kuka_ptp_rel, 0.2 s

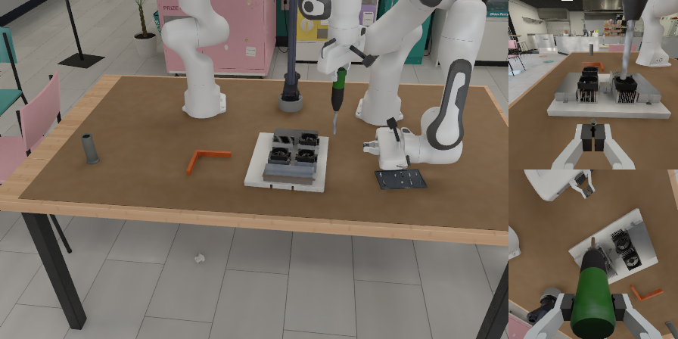R joints 23 18 39 100 -13 66 10, 394 174 331, 1 0 -100, 83 -56 0, 37. L joints -38 35 19 137 66 84 13, 449 279 104, -1 -100 0, -100 1 0, 2. Camera 1746 107 939, -80 -12 -59, -13 99 -3

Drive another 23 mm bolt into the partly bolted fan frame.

R: PTP_REL {A1 4.24, A2 5.81, A3 -2.27, A4 -9.00, A5 -2.78, A6 4.26, A7 8.99}
R: GRIP(27.3)
L: GRIP(4.9)
